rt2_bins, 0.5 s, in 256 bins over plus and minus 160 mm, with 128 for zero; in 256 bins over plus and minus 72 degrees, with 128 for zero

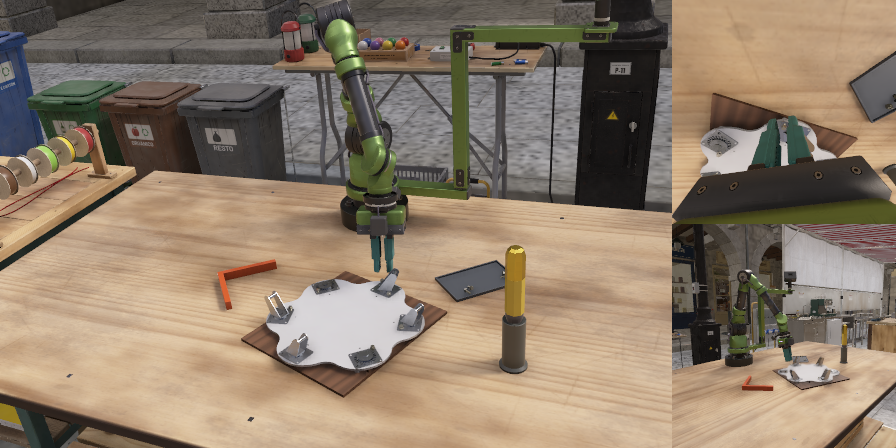R 293 130 51, 18 4 -98, -22 98 0, 14. Camera 1437 589 783, -80 -39 -45, -39 92 -10

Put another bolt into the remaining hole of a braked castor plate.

0 115 168 152 128 128 153 224
